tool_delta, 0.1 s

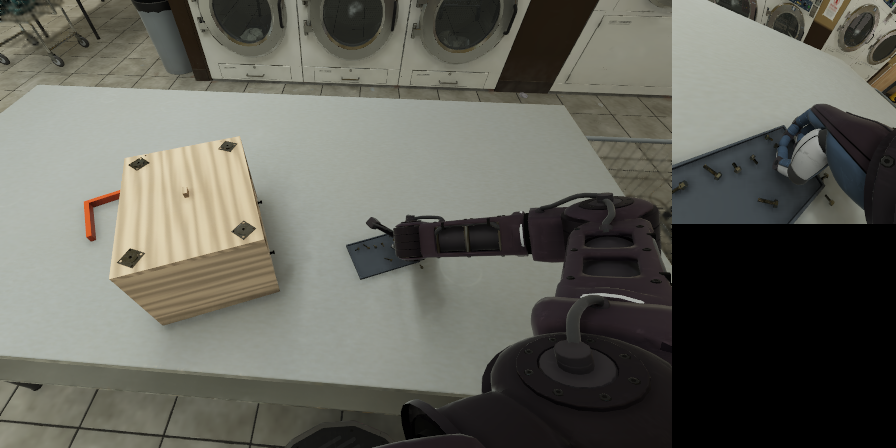R 146 623 441, -22 96 17, 61 0 80, 0, tips 14 33 90, 16 43 92, 5 37 56, -8 35 50, -18 34 45. Base. Head -26 51. Camera 630, 0 78 62, 100 0 0

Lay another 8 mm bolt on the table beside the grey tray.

R495500492500500500501t500503498i500497498m500500500r500500500l500500500 B500500500 E501500
